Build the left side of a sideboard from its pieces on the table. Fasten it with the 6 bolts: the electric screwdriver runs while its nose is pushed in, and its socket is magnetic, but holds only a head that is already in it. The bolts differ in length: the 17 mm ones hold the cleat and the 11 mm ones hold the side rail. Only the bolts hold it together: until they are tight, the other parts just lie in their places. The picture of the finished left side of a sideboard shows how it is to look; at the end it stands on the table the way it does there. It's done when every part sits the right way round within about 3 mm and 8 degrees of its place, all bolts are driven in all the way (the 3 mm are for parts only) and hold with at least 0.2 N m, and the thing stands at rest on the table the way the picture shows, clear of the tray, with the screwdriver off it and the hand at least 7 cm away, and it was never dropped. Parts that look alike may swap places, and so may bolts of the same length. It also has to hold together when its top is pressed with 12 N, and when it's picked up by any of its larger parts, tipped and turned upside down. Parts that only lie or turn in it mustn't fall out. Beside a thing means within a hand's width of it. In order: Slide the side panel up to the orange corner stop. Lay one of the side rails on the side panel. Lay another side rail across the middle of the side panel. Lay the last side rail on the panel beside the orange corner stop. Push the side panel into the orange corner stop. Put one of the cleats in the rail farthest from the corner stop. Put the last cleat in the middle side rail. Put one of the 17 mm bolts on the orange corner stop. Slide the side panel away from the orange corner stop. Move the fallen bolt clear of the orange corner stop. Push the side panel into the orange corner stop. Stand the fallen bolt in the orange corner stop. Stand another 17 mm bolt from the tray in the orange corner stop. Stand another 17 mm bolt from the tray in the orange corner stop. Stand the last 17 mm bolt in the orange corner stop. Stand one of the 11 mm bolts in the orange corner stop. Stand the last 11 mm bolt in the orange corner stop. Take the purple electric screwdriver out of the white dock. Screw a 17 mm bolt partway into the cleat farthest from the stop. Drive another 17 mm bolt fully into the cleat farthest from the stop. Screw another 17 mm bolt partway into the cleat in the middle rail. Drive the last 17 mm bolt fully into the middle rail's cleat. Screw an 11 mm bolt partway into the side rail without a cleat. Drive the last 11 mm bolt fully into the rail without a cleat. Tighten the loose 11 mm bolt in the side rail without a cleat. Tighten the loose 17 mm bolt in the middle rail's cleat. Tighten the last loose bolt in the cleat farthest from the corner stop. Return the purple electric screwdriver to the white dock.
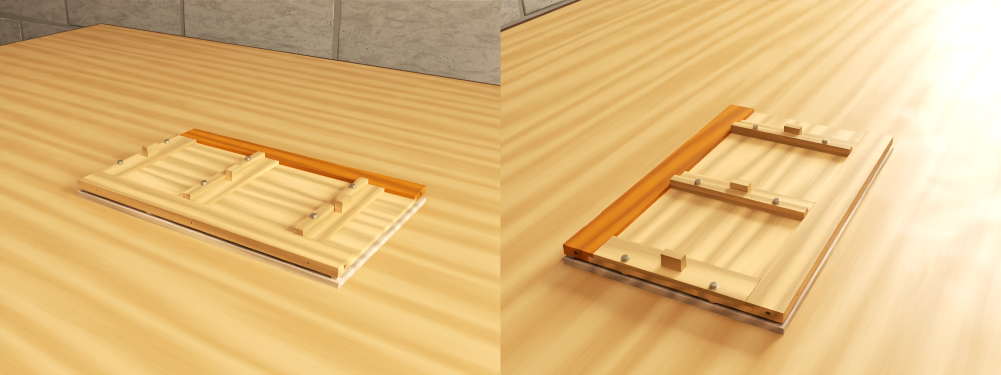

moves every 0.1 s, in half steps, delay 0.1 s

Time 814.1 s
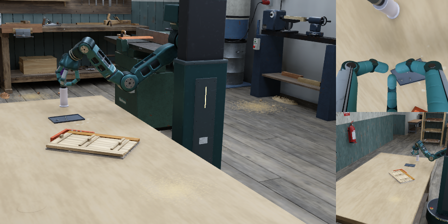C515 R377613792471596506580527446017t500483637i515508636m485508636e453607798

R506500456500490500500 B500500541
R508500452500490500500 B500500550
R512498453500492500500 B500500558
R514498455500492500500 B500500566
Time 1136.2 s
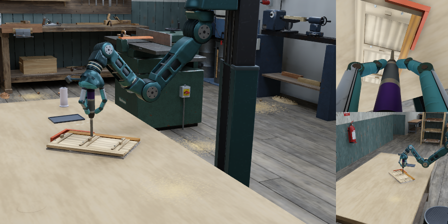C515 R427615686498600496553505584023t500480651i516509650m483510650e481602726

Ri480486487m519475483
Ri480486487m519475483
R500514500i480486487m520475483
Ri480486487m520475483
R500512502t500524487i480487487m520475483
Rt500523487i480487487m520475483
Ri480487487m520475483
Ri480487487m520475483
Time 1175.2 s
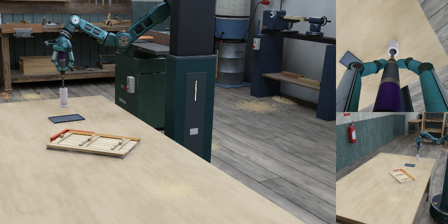C515 R368600827498600497568504573022t500480651i517510650m483510650e443562851

R502556500t498524486i480492489m522475480
R502558500t498524486i480492489m522475480
R500550500t498524487i480492489m522475481
R500538500t498524487i480492489m522475481
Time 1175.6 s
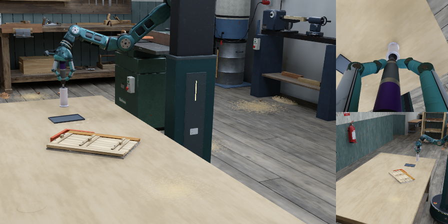C515 R369612827498600497568504573022t500480651i517510650m483510650e446565851

R500526500t498524487i480492489m522475481
R502516502t498524486i480492489m523475480
R502508502t498524486i480492489m523475480
R502504502t498524487i480492489m522475481
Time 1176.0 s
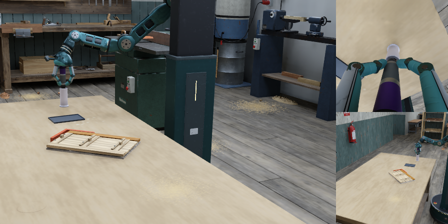C515 R369617827498600497568504573022t500480651i517510650m483510650e447566851

R500502500t498524487i480492489m522475481
Rt498524487i480492489m522475481
Rt498524486i480492489m522475481
Rt498524486i480492489m522475481
Rt498524486i480492489m522475481
Rt498524486i480492489m522475481
Rt498524486i480492489m522475481
Rt498524486i480492489m522475481
Rt498524486i480492489m522475481
Rt499517491i485495493m517482488
Rt500505498i495498498m505494497
Rt500499500i501500500m499500500
Rt500499500
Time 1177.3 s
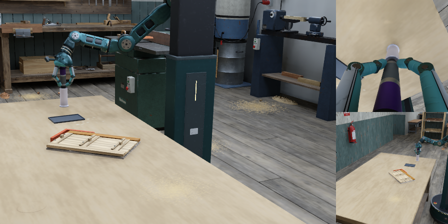C515 R369618827498600497568504573024t500479651i517510651m483510651e447566851

Rt500499500i501501500m499501500
Rt500498500i502501500m499501500
hold
Rm499501499
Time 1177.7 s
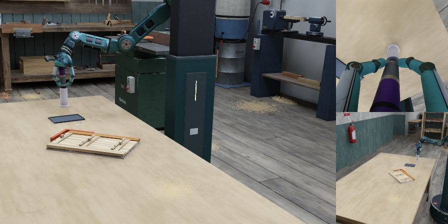C515 R368618827498600496568504573029t500476651i520511651m480511651e447566851

hold
Rt500499500i502501500m499501500
Rt500496501i505503501m496502502
Rt500489501i510506501m490506502
Rt500489501i510506501m490506501
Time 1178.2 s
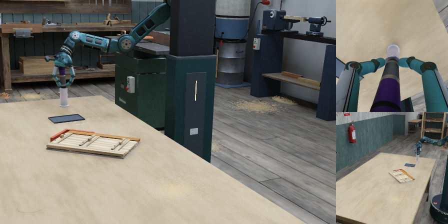C515 R368618827498600496568504573033t500475651i522513651m479512651e447566851

hold
Rm496502500
hold
Rt500497500i503502500m497502500
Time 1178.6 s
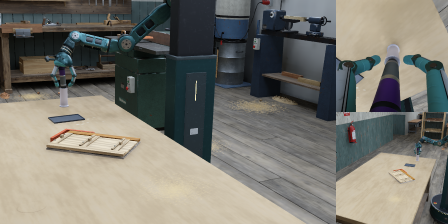C515 R369618827498600496568504573056t500464652i531518652m469518652e447566851

Rt500496500i503502500m496502500
hold
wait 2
R500494500
R500486500
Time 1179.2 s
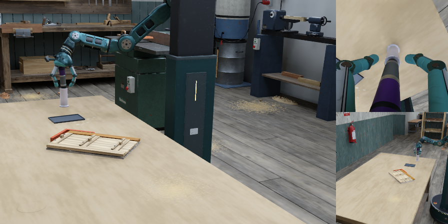C515 R369618827498600496568504573063t500460652i534520652m465520652e447566851

R500468500
R500452500
R498430500
R498414500
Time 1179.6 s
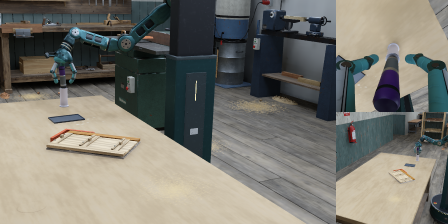C515 R368612827498600496568504573063t500460652i534520652m465520652e446566851

R500404500
R502412500
R500432500
R500456500
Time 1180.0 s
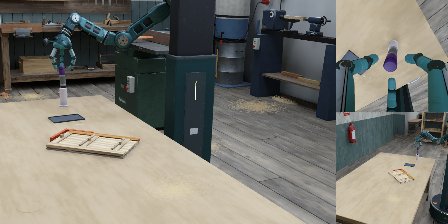C515 R368593827497600496568505573064t500460652i534520652m465520652e443561851

R500478500
hold
hold
hold
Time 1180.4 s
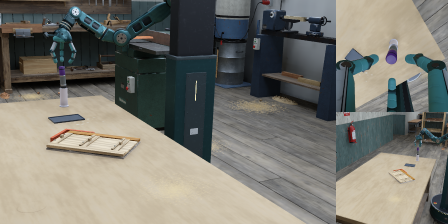C515 R368587827498600497568504573064t500460652i534520652m465520652e441559850

hold
hold
hold
hold
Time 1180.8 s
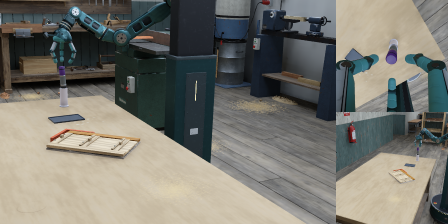C515 R368587827498600496568504573064t500460652i534520652m465520652e441559850

hold
hold
hold
hold
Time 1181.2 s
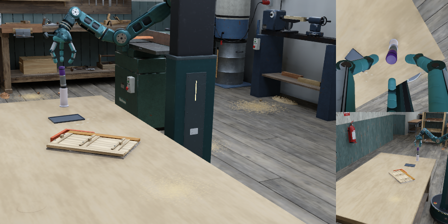C515 R368587827498600496568504573064t500460652i534520652m465520652e441559850

done
